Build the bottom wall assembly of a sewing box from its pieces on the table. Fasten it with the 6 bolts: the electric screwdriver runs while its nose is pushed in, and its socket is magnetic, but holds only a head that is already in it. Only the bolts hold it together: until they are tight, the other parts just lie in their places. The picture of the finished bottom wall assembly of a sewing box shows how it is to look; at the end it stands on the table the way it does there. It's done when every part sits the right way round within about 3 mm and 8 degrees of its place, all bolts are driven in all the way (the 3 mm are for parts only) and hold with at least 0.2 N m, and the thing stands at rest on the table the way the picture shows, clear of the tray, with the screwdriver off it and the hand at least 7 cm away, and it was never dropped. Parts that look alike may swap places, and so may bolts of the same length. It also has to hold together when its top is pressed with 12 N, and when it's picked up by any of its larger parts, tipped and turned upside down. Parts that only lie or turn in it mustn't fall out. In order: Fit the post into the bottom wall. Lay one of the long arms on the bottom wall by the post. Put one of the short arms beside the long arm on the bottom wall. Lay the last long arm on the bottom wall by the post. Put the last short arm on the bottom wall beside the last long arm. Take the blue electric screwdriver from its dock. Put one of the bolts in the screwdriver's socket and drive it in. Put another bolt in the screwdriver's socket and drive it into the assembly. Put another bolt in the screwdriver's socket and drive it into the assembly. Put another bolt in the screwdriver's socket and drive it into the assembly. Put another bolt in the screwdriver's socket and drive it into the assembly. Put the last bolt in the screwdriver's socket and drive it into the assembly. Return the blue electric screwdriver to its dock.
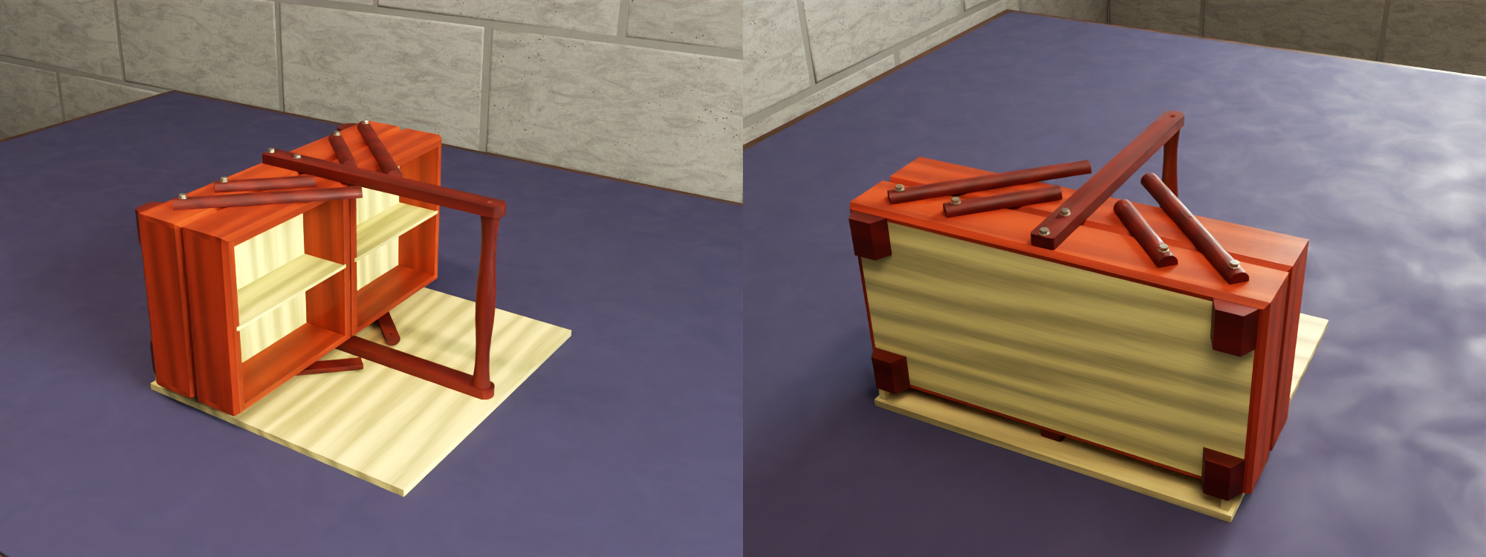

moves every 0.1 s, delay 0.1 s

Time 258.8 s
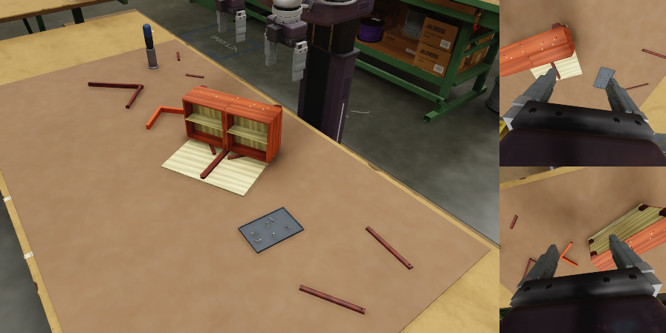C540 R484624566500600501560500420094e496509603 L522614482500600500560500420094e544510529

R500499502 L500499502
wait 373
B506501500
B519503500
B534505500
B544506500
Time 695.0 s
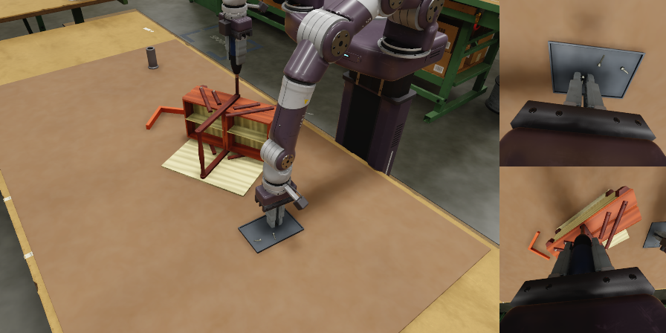C540 R490626524500600500563500422034e513506544 L517697429500600500412500453011e539575446

L500485503500500500503
L498481506
L497480507500500500495
L498484507
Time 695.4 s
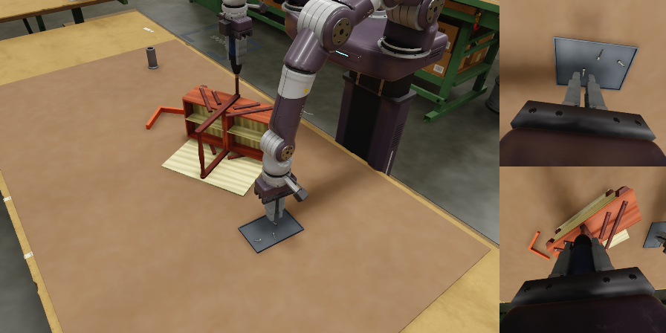C540 R490626525500600500563500422034e513506544 L516690431500600499412500453014e538568447

L499489505
hold
hold
hold
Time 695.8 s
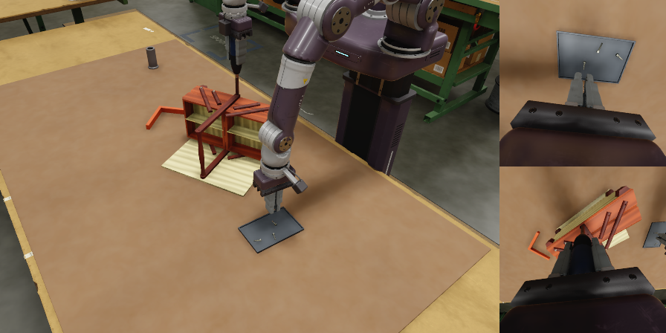C540 R490626525500600500563500422034e513506544 L515687432500600500412500453008e538565448

hold
hold
hold
hold
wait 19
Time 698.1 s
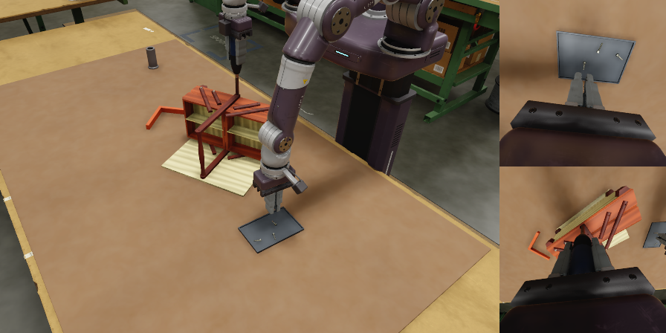C540 R490626525500600500563500422034e513506544 L515687432500600500412500453008e538565448

hold
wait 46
L501502501
L501507500500499500500
L501512500
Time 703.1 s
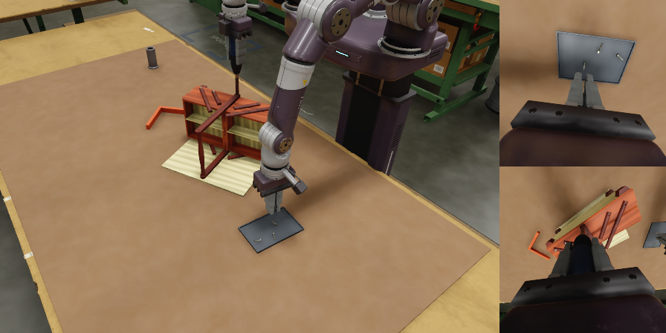C540 R490626525500600500563500422034e513506544 L515689432500600500412500452008e538567448

L501515500500498500500
L501515500
L501513500
L501510501
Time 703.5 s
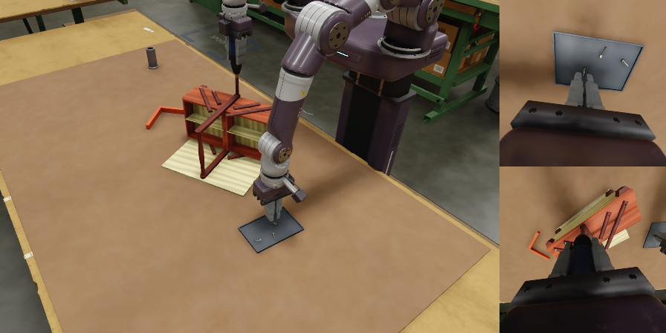C540 R490626525500600500563500422034e513506544 L515695431501600500413501451008e537574447

L501507500
L501504500
hold
hold
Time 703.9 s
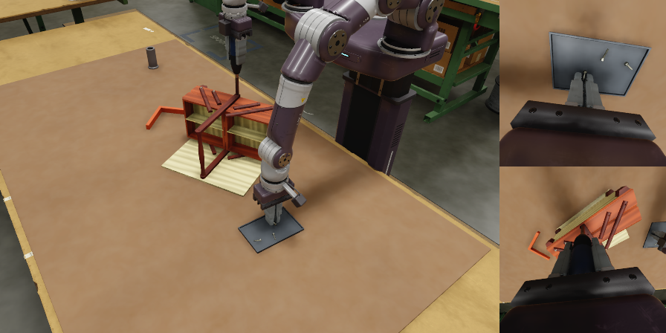C540 R490626525500600500563500422034e513506544 L515698431501600500413500451008e537576447

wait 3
L501499501500500500503
L501499501500500500503
L501499500500500500496
L501499499
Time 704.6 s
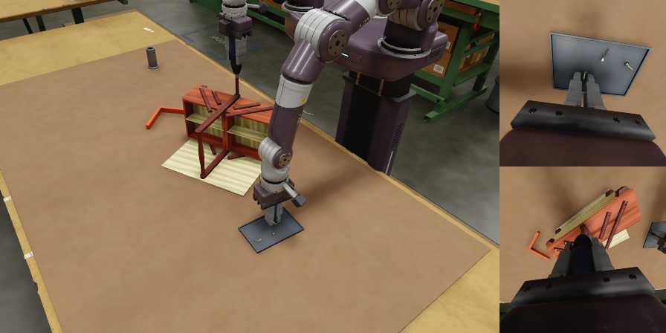C540 R490626525500600500563500422034e513506544 L516698431501600500413500451004e537576447

L501499498
hold
hold
hold
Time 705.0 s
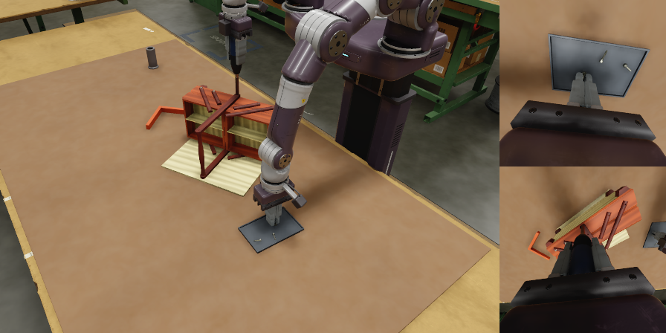C540 R490626525500600500563500422034e513506544 L516698430501600500413501451004e538576447

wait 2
L501499500500500500495
hold
L501499501
hold
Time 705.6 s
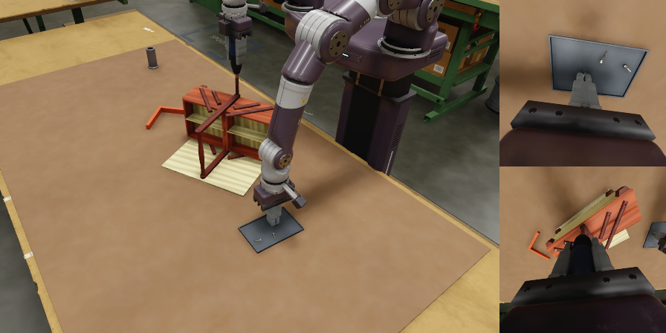C540 R490626525500600500563500422034e513506544 L516698430501600500413501451002e538576447

hold
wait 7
R501495501 L501496500
R501490501 L501486500
R501485501 L501475499500498500500
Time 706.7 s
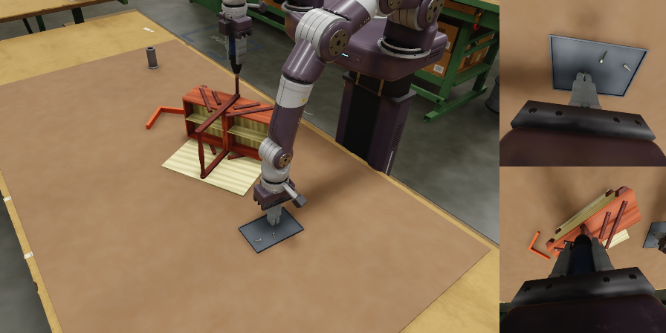C540 R489624525500600500563500422034e514505545 L516695430500600500413500451002e538574447

R502481499 L501465496500492500500
R502481492497497503500 L502462492500485500500
R504490477492492509500 L503466488500476500500
R505500465488488513500 L504471486501468500500
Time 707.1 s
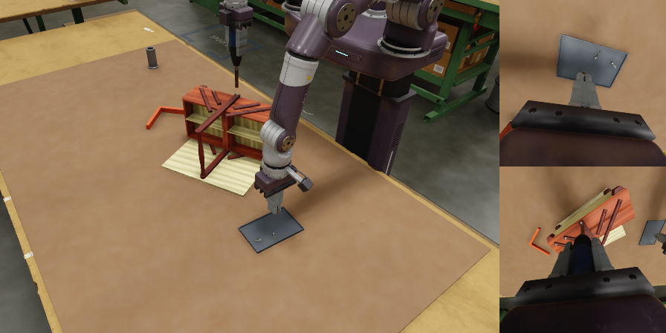C540 R490619520494600495567500426034e520502548 L516681427500600499425499433002e540560446

R506503459485487514500 L505473485501465500500
R506503457484487514500 L504473484500466500500
R508502457483488513500 L505473484500466499500
R511501455482488513500 L505473485500466499500
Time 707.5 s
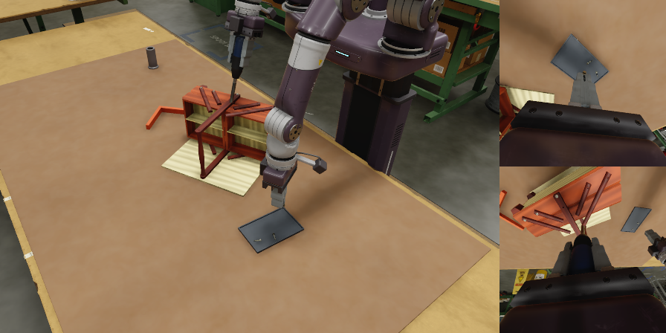C540 R492621502478593471579500439034e523504543 L518669420500600500468500405002e544552444

R514501455482488512500 L505473485500466500500
R516501456481488511500 L504473484500466500500
R518501458481488510500 L504473483500466500500
R521501459480488509500 L504473483500466500500
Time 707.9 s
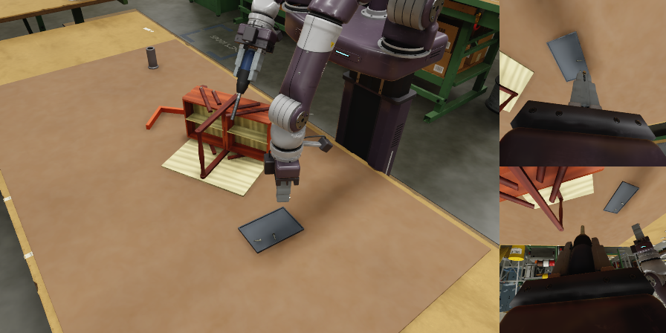C540 R498622483470577444589500454034e524511533 L520658413500600499519500402002e549544442

R525501460480488509500 L504473484501466500500
R528501461480488508500 L503473484500466500500
R531501462479488507500 L504474485500466500500
R533500463479488506500 L505473485500467500500
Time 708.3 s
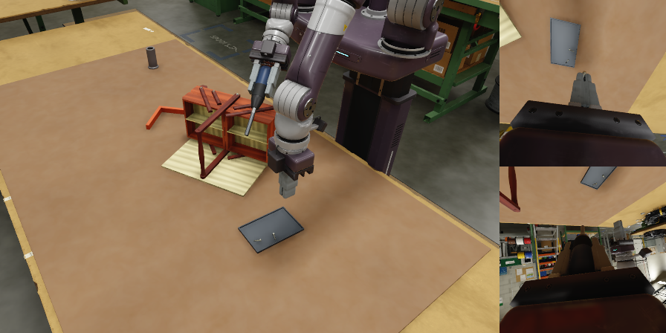C540 R509623466474553419595500469034e527524520 L521647406500600500565500424002e553538441

R535499463479488505500 L505473486500467500500
R534499464479489505500 L504473486500467499500
R532499467480490504500 L503474486500467500500
R528499473483491503500 L504476490500470500500
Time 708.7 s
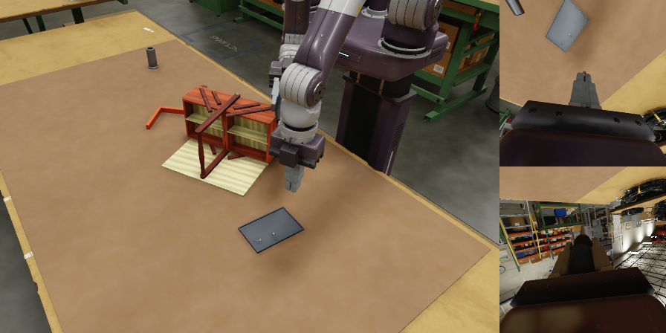C540 R523623449485525404599500485034e532540509 L523636399500600500593500464002e557533441

R520499482488494501500 L504480499500476500500
R512499492493497500500 L504484510500483500500
R506499498 L503489523500490500500
R501499501498499501500 L503493528
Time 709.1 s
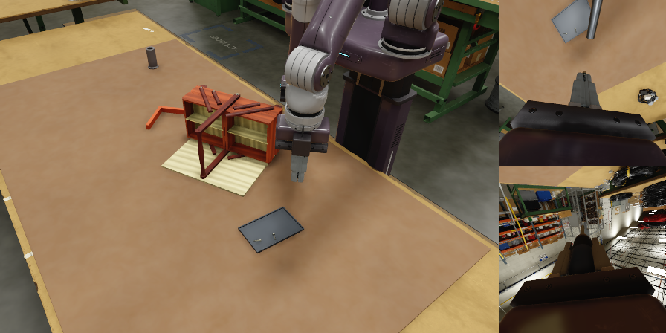C540 R529624444490514401600499490034e535547505 L525629402500600499600500490002e559527444

R500498502 L503495524
L502497516
hold
L501499503
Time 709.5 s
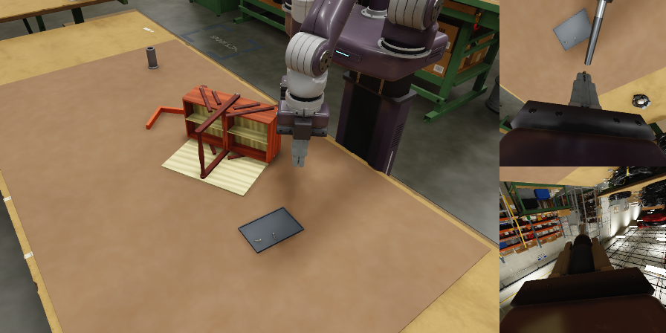C540 R529623444491513401600500491034e535547505 L525628409500600499600500491002e560524448

hold
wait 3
L500499501
hold
hold
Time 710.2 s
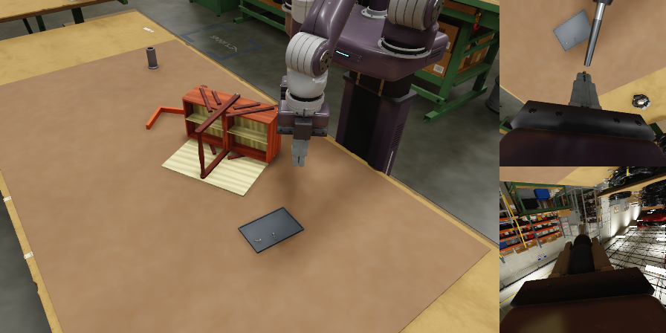C540 R529624444491513401600500491034e535547505 L526628409500600500600500490002e560524448

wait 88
L500499503
L501500505502500499500
L502500508
L502500509
L502499509501499500500
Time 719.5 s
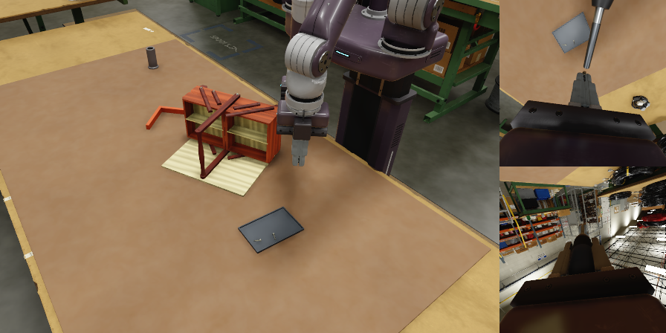C540 R529624444491513401600500491034e535547505 L526629410501600501600499490002e559524448

L501498508
L501498507500500500500
L501499507
L502499506
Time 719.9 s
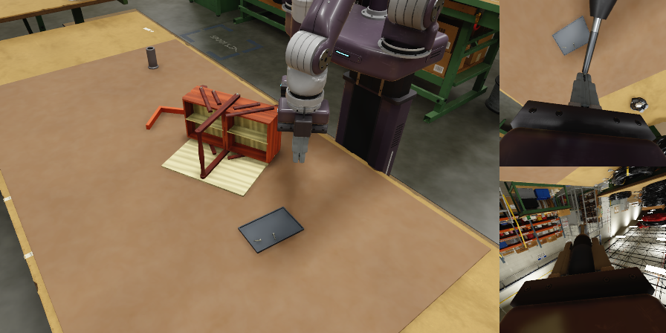C540 R529624444491513401600500491034e535548505 L526629413500600501600500491002e560523449

hold
hold
hold
hold
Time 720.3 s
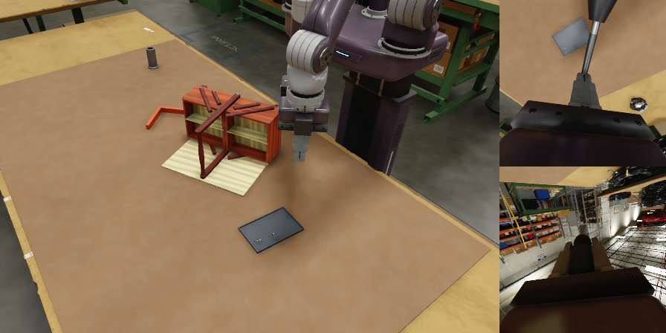C540 R529624444491514401600500491034e535547505 L526629413500600501600500491002e560523450

L502499502
L502499501
L502499501
hold
hold
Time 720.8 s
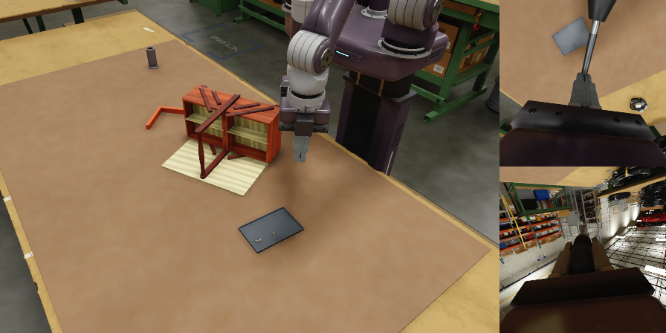C540 R529624444492514401600500492034e535547505 L527629413500600502600500491002e560523449

hold
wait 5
L501499502500500500514
L501499502500500500512
hold
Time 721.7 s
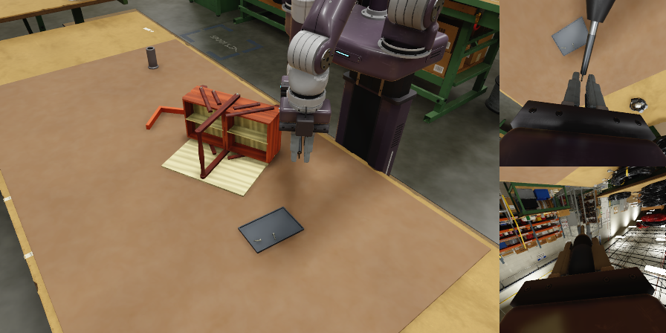C540 R529624444491513401600500491034e535547505 L527629413500600502600500491016e560523449

hold
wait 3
R500499502500501500500
hold
hold
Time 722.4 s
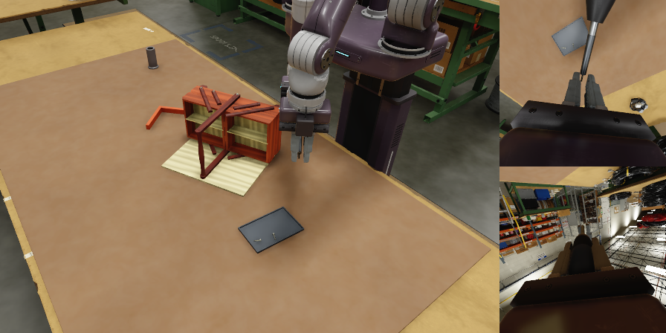C540 R529624444491514401600500491034e535547505 L527629413500600502600500491014e560523449

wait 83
L500499500
L500498494
L499497487
L498497479
R498498503500500500500 L496499476500502500500
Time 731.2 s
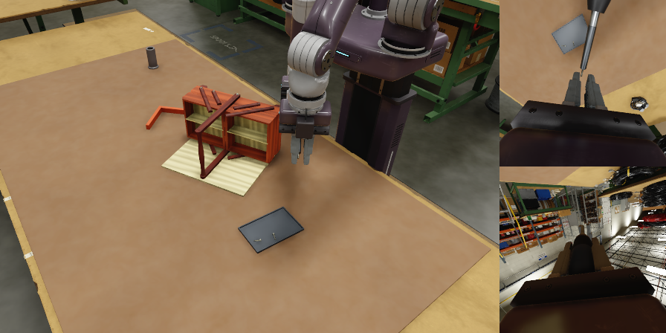C540 R529624444490514401600500490034e535547505 L527628409500600502600500491014e560525446

R494498507503501499500 L494505480500507501500
R486497515508504499500 L491515490499513502495
R476496525514507498500 L487527502498522504500
R469495533518509497500 L484535511497529506500
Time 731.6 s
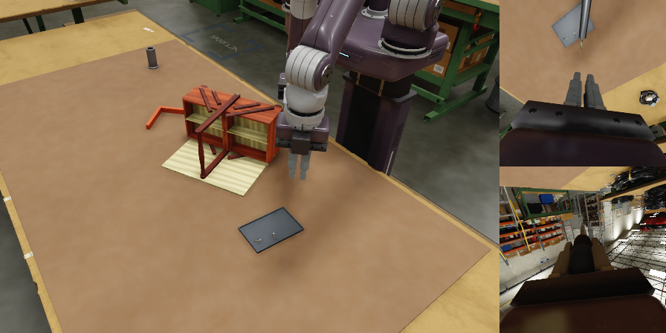C540 R525623448487523403599500487034e532540509 L523633401499600502597502477007e557532441

R465494537520510496500 L482538513496532507500
R465493539521511495500 L482538512496533506500
R466493540521512494500 L483538511496533506500
R468492541521513493500 L484539512496532506500
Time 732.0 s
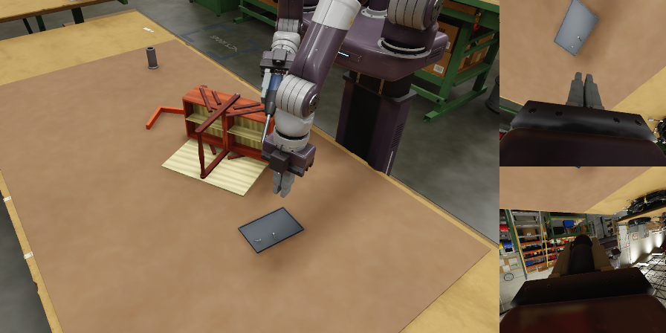C540 R512622461478548415597499474034e527525519 L517647405492600501580507440007e553539440

R470492542521513492500 L484539513495532507500
R473493542520512492500 L484539514494532507500
R476493543520512491500 L484539514494532506500
R479493543520512490500 L484538513494531506500
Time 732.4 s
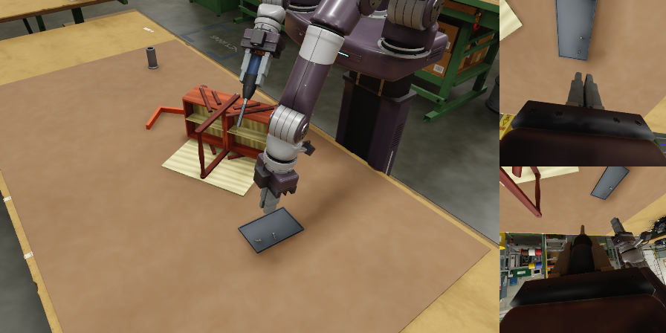C540 R499619479472574439590499457034e525510533 L509665409484599500543507410007e548552440

R483492543519512489500 L486539512494528506500
R485492544519513488500e495485514 L489537510494522505500
R487492545519513487500 L495530505496512503500
R488491545517512486500 L499520501
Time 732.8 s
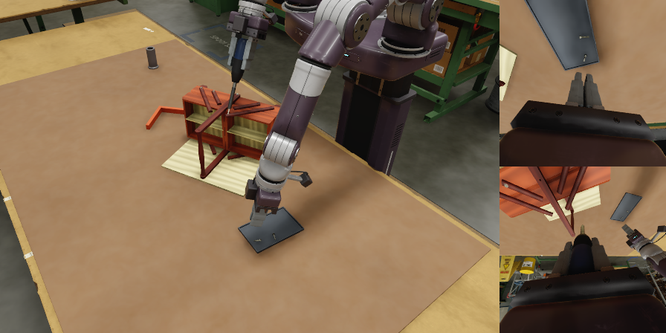C540 R491616499479594472580500440034e523501544 L503683414477597500501501400007e545570441

R489491545516513485500 L501510501
R491494541515512487500
R495503530511509491500
R498510517506506494500
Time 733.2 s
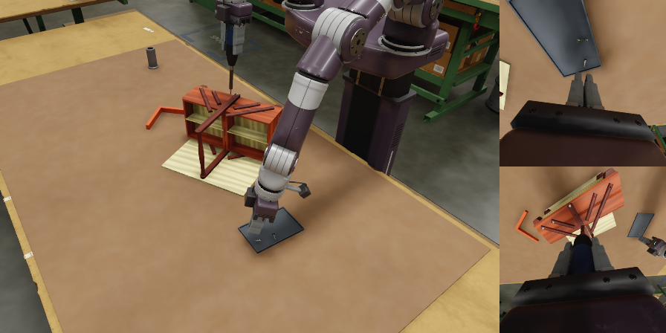C540 R487614516497600496568499427034e519501547 L503687414476597500500500400007e545573441

R500513508503503497500
R501511502
R502506501
hold
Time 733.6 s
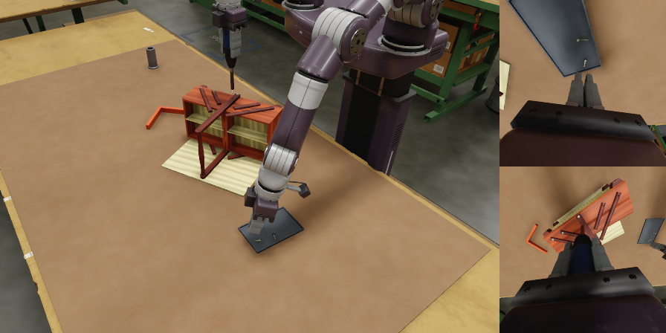C540 R486619519501600500565499424034e515503544 L503687414476597500500500400007e545573441

hold
hold
hold
hold
hold
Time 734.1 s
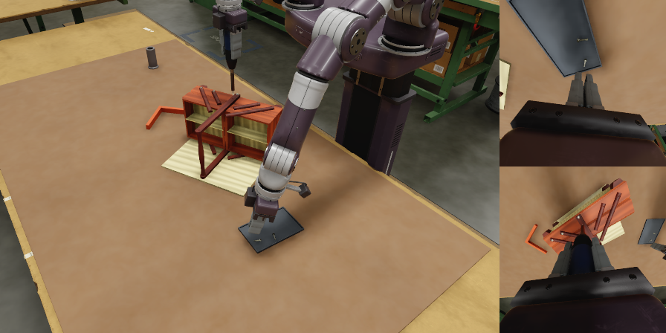C540 R486619519501600500565499424034e515503544 L503687414476597500500500400007e545573441

hold
hold
hold
hold
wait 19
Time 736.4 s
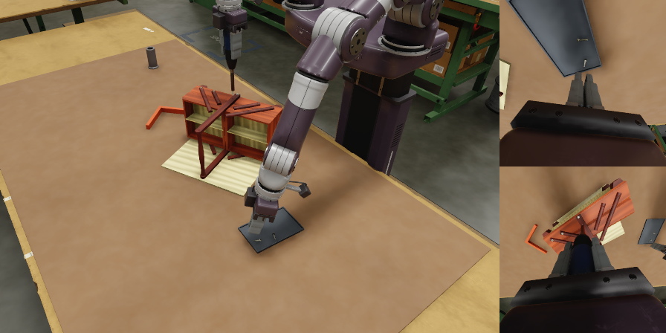C540 R486619519501600500565499424034e515503544 L503687414476597500500500400007e545573441

hold
hold
hold
hold
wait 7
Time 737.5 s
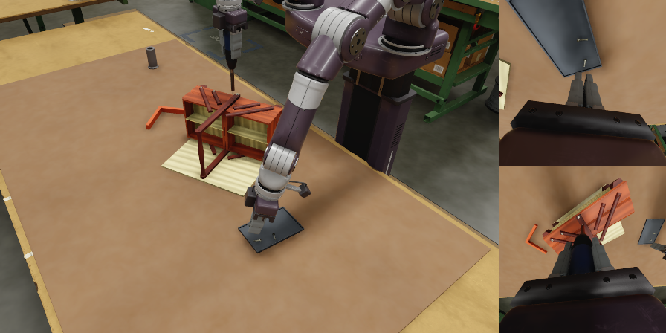C540 R486619519501600500565499424034e515503544 L503687414476597500500500400007e545573441

hold
hold
hold
hold
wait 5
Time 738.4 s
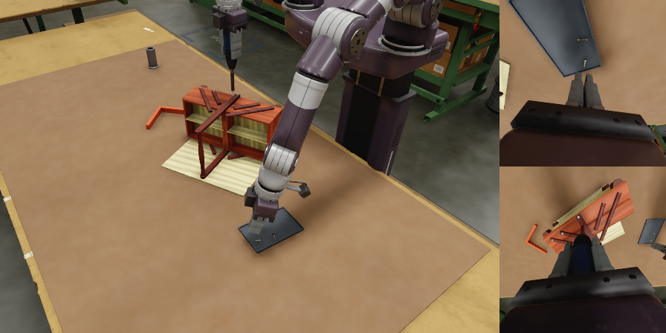C540 R486619519501600500565499424034e515503544 L503687414476597500500500400007e545573441

hold
hold
hold
hold
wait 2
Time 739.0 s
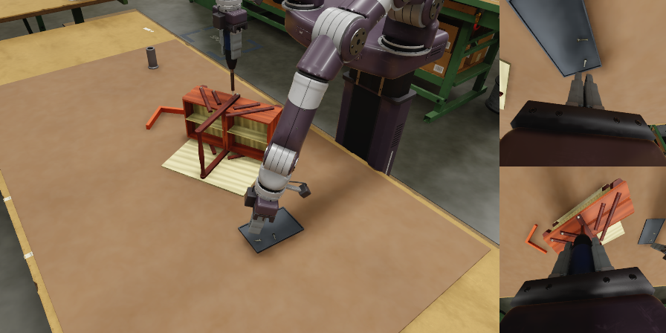C540 R486619519501600500565499424034e515503544 L503687414476597500500500400007e545573441

hold
hold
hold
hold
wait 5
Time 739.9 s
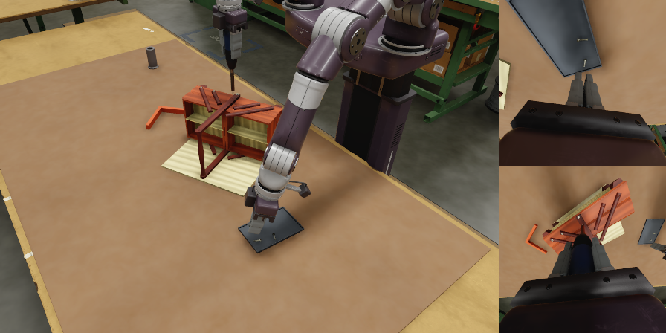C540 R486619519501600500565499424034e515503544 L503687414476597500500500400007e545573441

hold
hold
hold
hold
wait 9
